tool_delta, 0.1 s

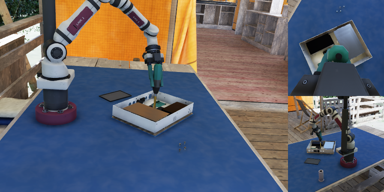R 88 407 1243, 17 88 -44, -93 0 -36, 34. Camera 557, 3 35 94, 100 -8 0

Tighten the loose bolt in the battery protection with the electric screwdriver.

R500499499500500500466
